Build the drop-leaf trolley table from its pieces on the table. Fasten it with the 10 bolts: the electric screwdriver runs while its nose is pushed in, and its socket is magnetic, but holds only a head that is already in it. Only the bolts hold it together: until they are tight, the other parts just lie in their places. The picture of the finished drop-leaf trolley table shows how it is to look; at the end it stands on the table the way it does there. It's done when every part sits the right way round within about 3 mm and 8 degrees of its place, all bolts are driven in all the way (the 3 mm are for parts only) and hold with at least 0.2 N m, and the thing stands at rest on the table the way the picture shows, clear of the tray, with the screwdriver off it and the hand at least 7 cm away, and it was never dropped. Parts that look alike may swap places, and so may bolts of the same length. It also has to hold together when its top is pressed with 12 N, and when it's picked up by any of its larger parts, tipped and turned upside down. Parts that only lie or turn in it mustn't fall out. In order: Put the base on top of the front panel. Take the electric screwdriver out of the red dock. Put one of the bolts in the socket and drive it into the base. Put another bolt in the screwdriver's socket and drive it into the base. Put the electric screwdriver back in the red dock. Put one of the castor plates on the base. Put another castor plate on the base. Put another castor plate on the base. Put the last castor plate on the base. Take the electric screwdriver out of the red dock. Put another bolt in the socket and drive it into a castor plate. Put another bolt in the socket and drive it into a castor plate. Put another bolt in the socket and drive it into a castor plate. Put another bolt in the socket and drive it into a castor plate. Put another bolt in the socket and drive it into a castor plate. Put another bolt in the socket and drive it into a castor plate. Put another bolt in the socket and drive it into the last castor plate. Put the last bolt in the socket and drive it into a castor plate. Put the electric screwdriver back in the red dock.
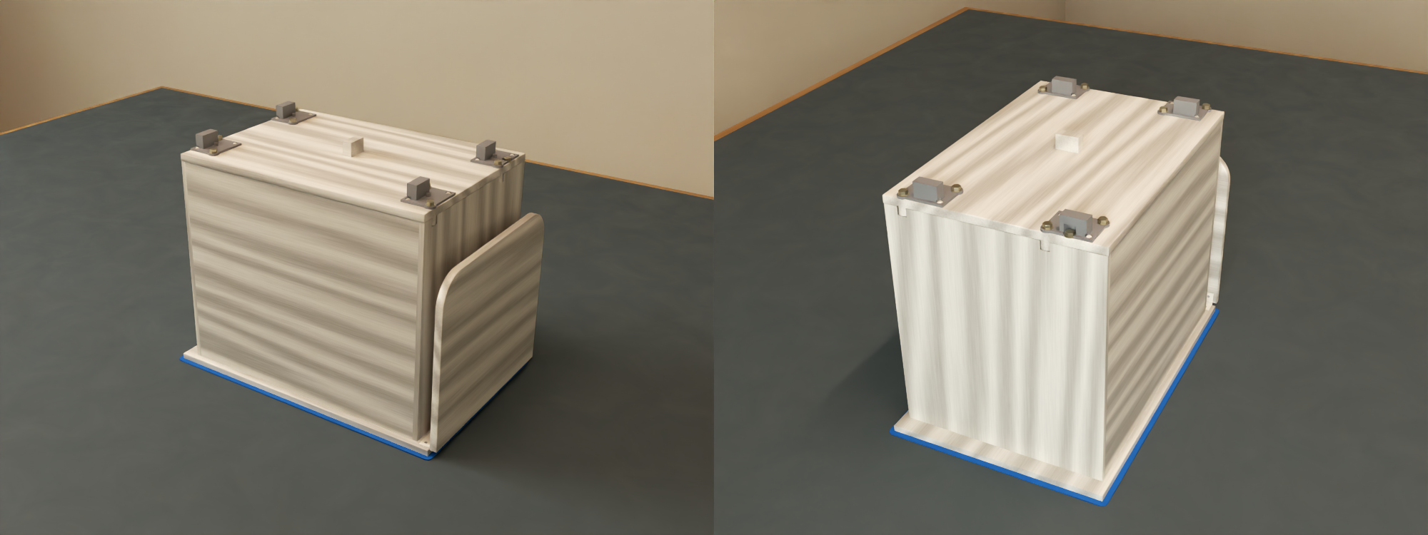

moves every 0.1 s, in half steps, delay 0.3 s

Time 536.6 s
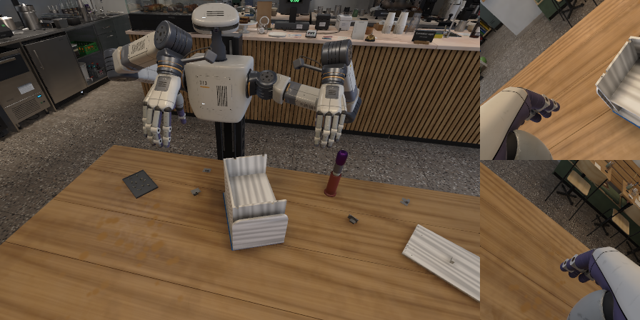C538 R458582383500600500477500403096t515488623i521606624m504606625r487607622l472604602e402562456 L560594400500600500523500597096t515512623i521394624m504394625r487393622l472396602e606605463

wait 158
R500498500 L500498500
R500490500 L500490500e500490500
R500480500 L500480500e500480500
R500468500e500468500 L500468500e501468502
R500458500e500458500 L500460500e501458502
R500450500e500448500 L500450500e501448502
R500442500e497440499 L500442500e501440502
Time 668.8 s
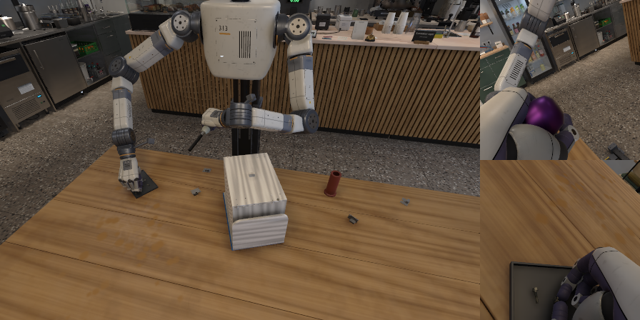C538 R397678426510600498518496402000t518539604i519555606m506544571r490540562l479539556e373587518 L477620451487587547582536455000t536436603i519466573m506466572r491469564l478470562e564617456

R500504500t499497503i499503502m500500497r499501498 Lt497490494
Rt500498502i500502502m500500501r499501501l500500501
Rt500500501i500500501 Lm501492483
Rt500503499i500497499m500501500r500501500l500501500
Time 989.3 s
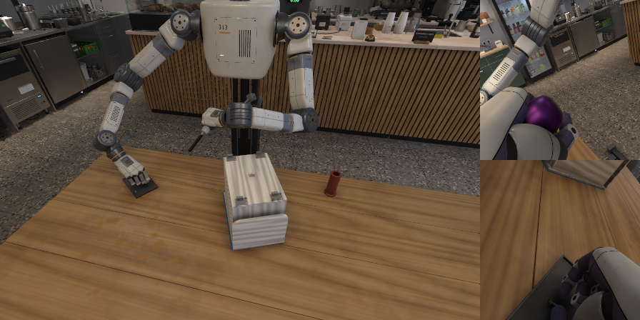C538 R398677434510599504583494445002t517535606i518559608m507544574r490541566l479539559e378593514 L477619450488587547582536456000t536435602i520465572m505466571r491468564l478469561e564616456

Lt497493495
R500506500
R500510500
R501512502
R501510502
Lm502489486
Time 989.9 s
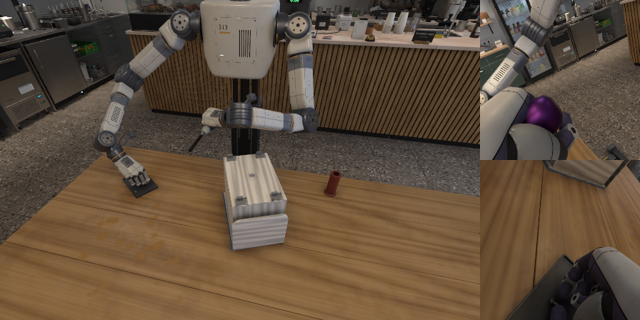C538 R398678434510599504583494445002t517535606i518559608m507544574r490541566l479539559e379594514 L477619450488587548582536456000t536434601i520465572m505466571r491468564l478469561e564616456

hold
R500506500t500499502 L499500498t498494497
hold
R501504502
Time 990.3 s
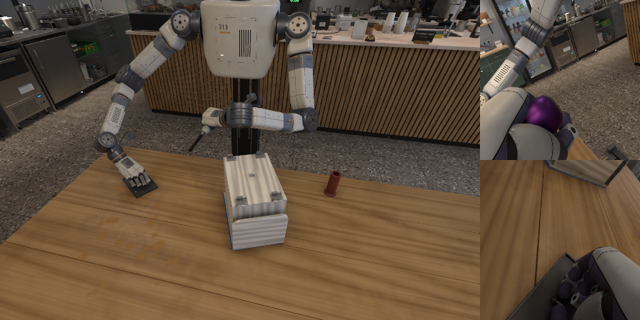C538 R398678434510599504583494445001t518535605i518559608m507544574r490541566l479539559e379594514 L477619451488587547582536456000t537435602i520465572m506466571r491468564l478469561e564616456

Lm501489486
Rt500502500i500497499m500500499 Ll499490487
Rt501504498i501495497m500500497r500500497l500500498
Rt501506498i501494497l501500497
Rt500503499i500497499m500500497r500500497
R500502500t500502500i500498500m500500497r500500497l501501497
R500502500m500500497
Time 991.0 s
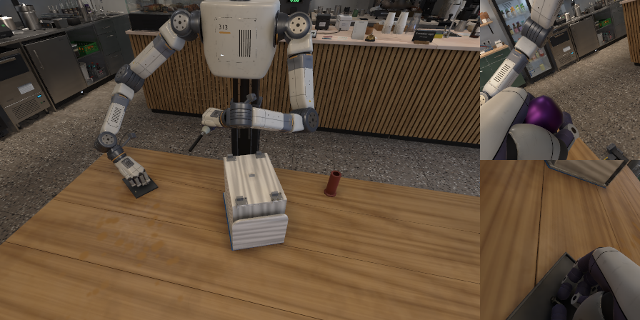C538 R398678434510599504583494445000t518538605i519556606m507544573r490541564l479539558e379594514 L477619451488587548582536456000t537435602i520465572m506466571r491468564l478469561e564616456

Rt500503500i500497499m500500497r500500497l500500498
R500504500t500503499i501496498m500500497r500500497l500500498
Rm500500497l500500498
Rm500500497r500501497l500501498
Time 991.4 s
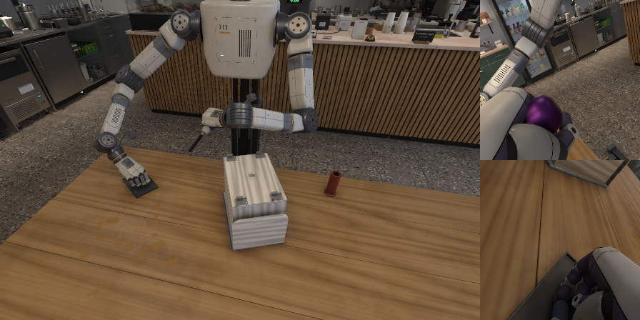C538 R398678434510599504583494445000t518540604i519554606m507544569r490541561l479540555e379594514 L477619451488587547582536456000t537435602i520465572m506466571r491468564l478469561e564616456

Rt500502500i500497499
Rm500501498l500501499
Rr499501500
Rt500501500i500498499m500501500
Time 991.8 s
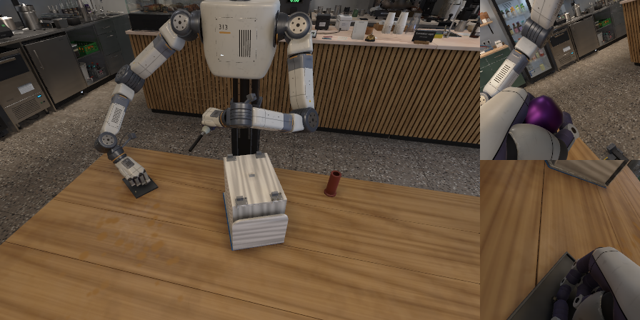C538 R398678434510599504583494445000t518540604i519554606m507544565r491541558l479540553e379594514 L477619451488587547582536456000t537435602i520465572m506466571r491468564l478469561e564616456

Rm500500502r499501501l500500501
Rr500500502l500500502
Rm500499502
Rm500500502 Ll500489487
R500500500m499500502r500500502l501499501 Lt497493496
R500496500m499500502r500499502l501499502
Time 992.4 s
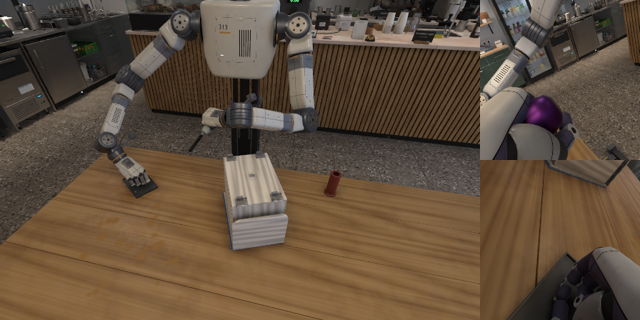C538 R398678434510599504583494445000t518540604i519554606m507544566r490542559l478541554e379594514 L477619451488587547582536456000t537435602i520465572m506466571r491468564l478469561e564616456

R500490500m500500502
R500486500
R500484500t500502500m500500501
R500486500i500497499
Rt501503499i501496498
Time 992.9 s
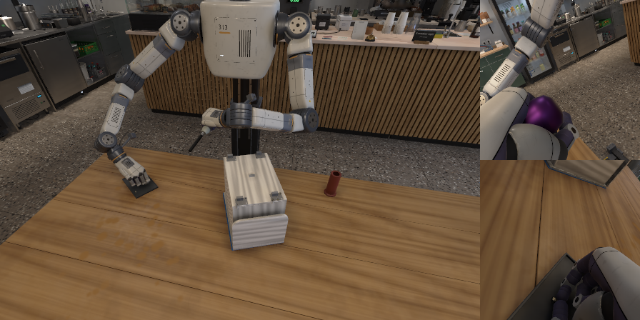C538 R398677434510599504583494445000t518540605i519554606m506544568r490541561l479540555e378593514 L477619450488587548582536456000t537435602i520465572m506466571r491468564l479469561e564616456

Rt501504498i501495497m500500499r500501499l500500499
Rt501505498i501495497
Rt500506497i501494497m500500498r500501498
Rl500501499
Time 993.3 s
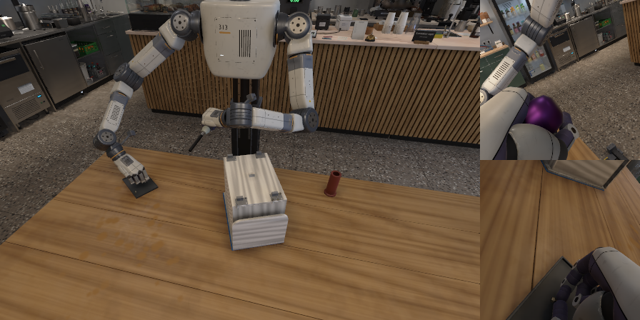C538 R398675434510599504583494445000t518540605i519553607m506544569r490541561l479540556e378592515 L477619450488587548582536456000t537435602i520465572m506466571r491468564l479469561e564616456

R500496500t501507497i502493496m500500498
R500486500t501508496i502492495r500500499l500501499
R500472500r500500499l500500499 Ll499490488
R502456499502498499500t501509495i499491494m500501499r500500498
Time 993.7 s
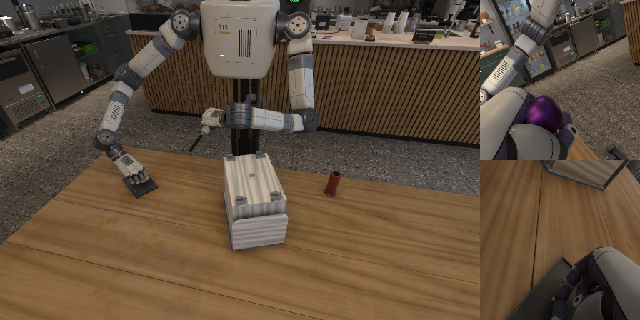C538 R398675434510599504583494445000t518540605i519553607m506544567r490542559l478540554e378592515 L477619450488587548582536456000t537435602i520465572m506466571r491468564l479469561e564616456

R505444496506498498500t502510494m500501498r500501498l500500499
R517436488507498497500t503511494i498490494l500501499
R531432480509498496500t503512493i499489493l500501499
R543436473511496495500m500500499r500500499l500501499
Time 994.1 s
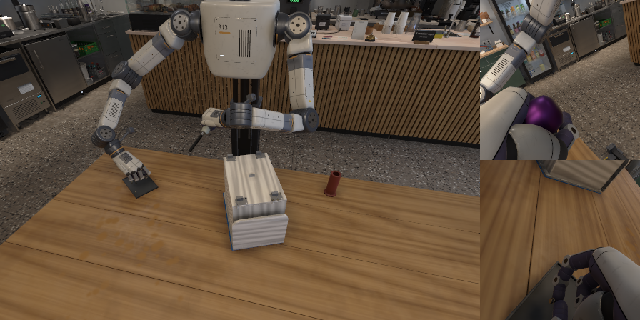C538 R398669434510599505583494445000t517541606i523552607m506544565r490542558l478541553e375589516 L477619450488587548582536456000t537435602i520465572m506466571r491468564l478469561e564616456

R549440468511496495500
R554446464511496495500m500500499
R560448461509498496500l501500499
R561452459509498496500e511498450
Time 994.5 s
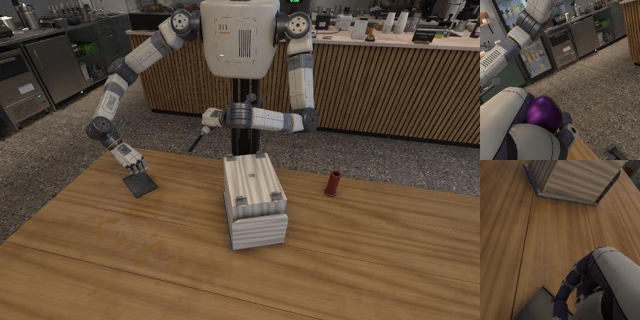C538 R405656430513598512584495446000t517541606i519553608m506545564r490543557l478542552e374586511 L477619451488587548582536456000t537435602i520465572m506466571r491468564l478469561e564616456

R563456460509498496500
R563460460509498496500
R566462461507498497500
R565462459507496497500r499501499
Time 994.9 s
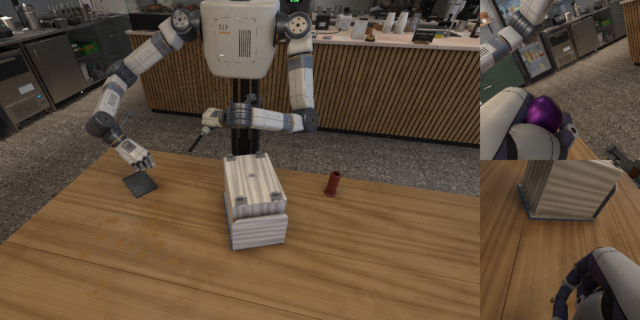C538 R416645423515597519585497448000t517541606i519553608m506545563r490542556l478542551e376586501 L477619450488587547582535456000t537435602i520465572m506466571r491468564l478469561e564616456

R567462458507496497500
R567462458509498496500
R568462460509498496500
R568460460509498496500
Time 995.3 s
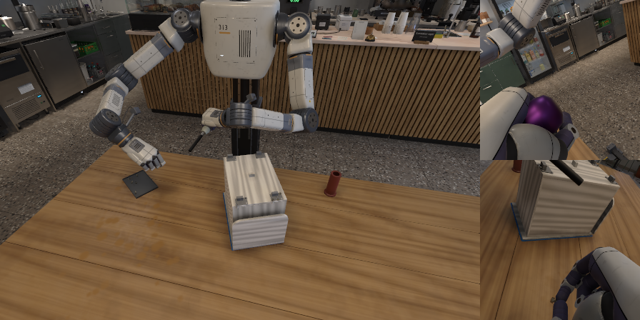C538 R430638415517596524586498449000t517541606i519553608m506545563r490543556l478542551e382587490 L477619450488587547582535456000t537435602i520465572m506466571r491468564l478469561e564616456

R565462464509498496500 Ll500489488
R561464465509498496500
R557466469507496497500e534484448
R547470478507496497500 Li502493480
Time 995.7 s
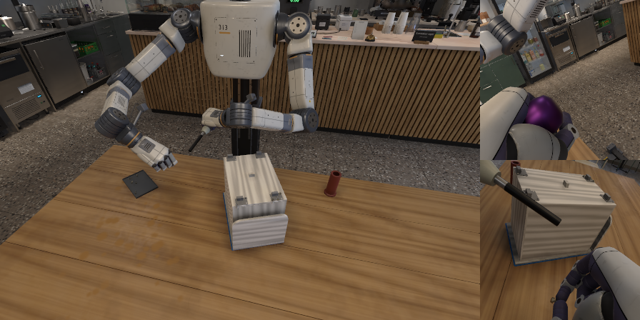C538 R443630407519593531587499451000t517541606i519553608m506545563r489543556l478542551e390587478 L477619450488587547582535456000t537435602i520465572m506466571r491468564l478469561e564616456

R538474486507498497500t503512493
R526480500506500498500
R518484512 Ll500490488
R513490521 Lt497494495
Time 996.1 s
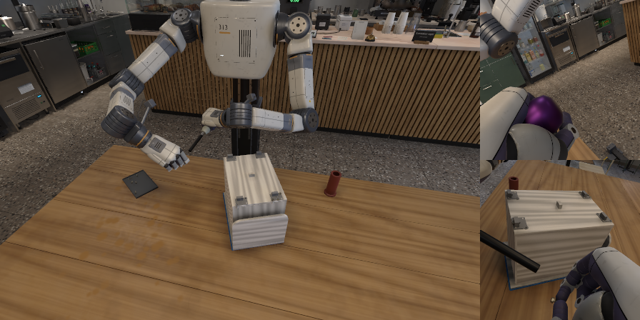C538 R454623402520591537588500453000t517541606i519553608m506545563r489543556l478542551e396584469 L477619450488587548582536456000t537435602i520465572m506466571r491468564l479469561e564616456

R511494521
R506496515
R502498506502500499500
hold
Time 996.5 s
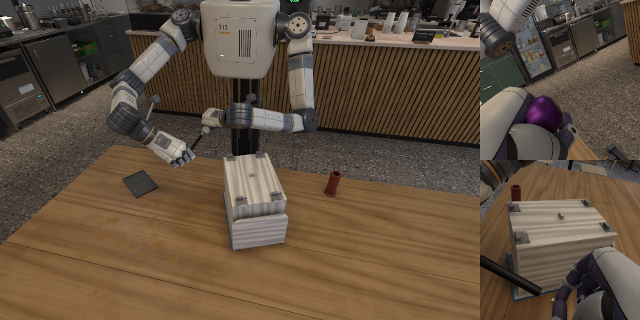C538 R458620404521590538588500453000t518541606i519553608m506545563r489543556l478542551e395584470 L477619450488587548582536456000t536434601i520465572m506466571r491468564l479469561e564616456

Lt497494497l499491488
hold
Lt498495498
hold
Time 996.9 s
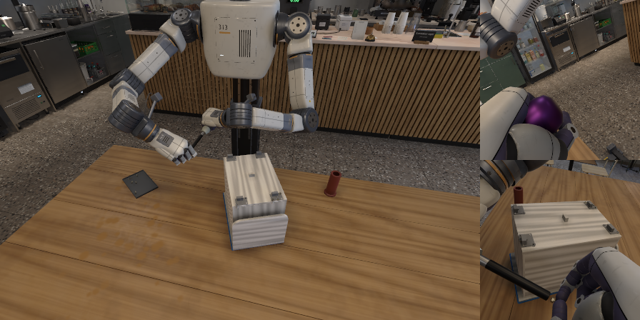C538 R458620405521590539588500452000t518541606i519553608m506545563r489543556l478542551e395585470 L477619450488587548582536456000t536434600i520465572m506466571r491468564l479469561e564616456

Lm501489486
hold
Ll500490488
R500496500
R501494502 Lt497494497i502492481
R501492502
hold
R501498502
R502498504
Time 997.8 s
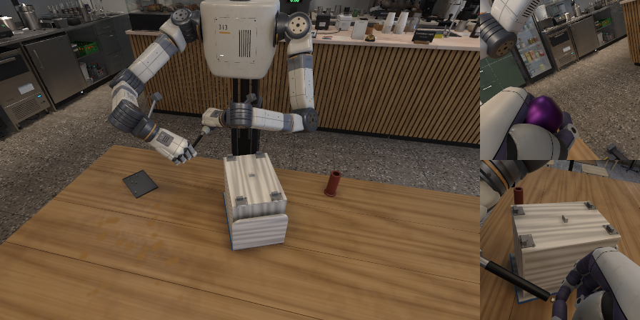C538 R458619405521590539588500453000t518541606i519553608m506545563r489543556l478542551e395584470 L477619450488587548582536456000t537435602i520465572m505466571r491468564l478469561e564616456

R502498506
hold
R503502503
R503504503
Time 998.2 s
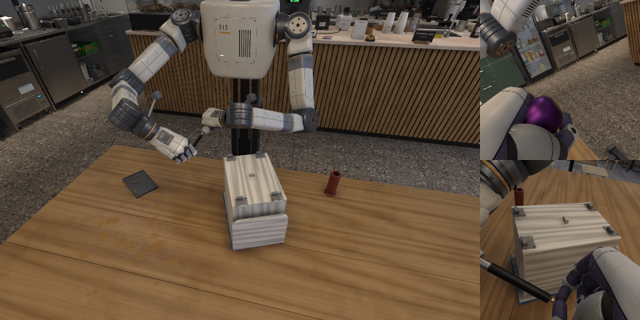C538 R458619406521590539588500453000t518541606i519553608m506545563r489543556l478542551e394584471 L477619450488587548582536456000t537435602i520465572m505466571r491468564l478469561e564616456

hold
R500498500
R496494502
R496490502
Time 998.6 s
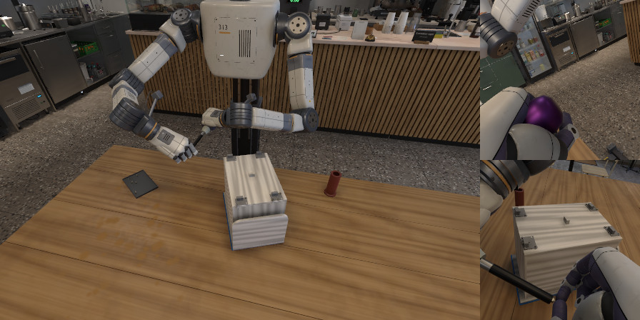C538 R459619406521590539588500452000t518541606i519553608m506545563r489543556l478542551e394585471 L477619451488587547582536456000t537435602i520465572m505466571r491468564l478469561e564616456

R498492501
R504496498
R506504499
R505506502
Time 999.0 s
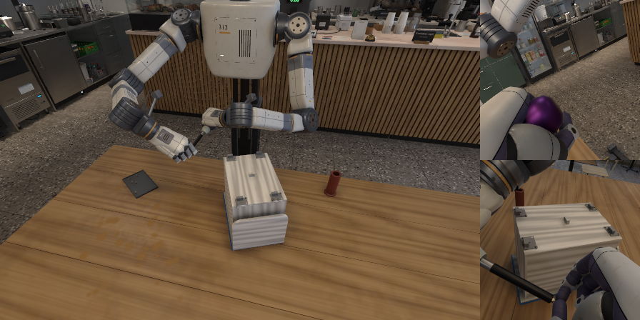C538 R458618406521590539588500452000t518541606i519553608m506545563r489543556l478542551e394584471 L477619450488587547582536455000t537435602i520465572m505466571r491468564l478469561e564616456

R500504504
R497500503
R498498501 Lt497493496
R503498501
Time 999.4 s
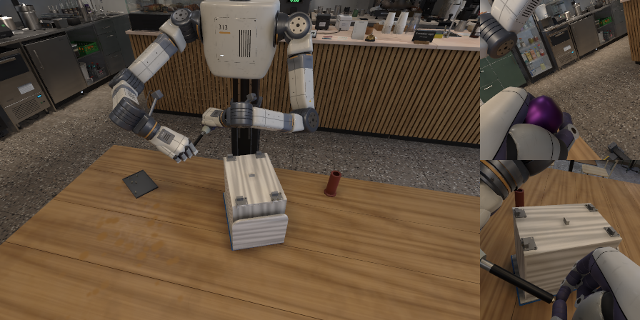C538 R459619406521590539588500452000t518541606i519553608m506545563r489543556l478542551e394585471 L477619450488587547582535456000t537435602i520465572m505466571r491468564l478469561e564616456

R507498506
R507498512
R508498514
R508498514
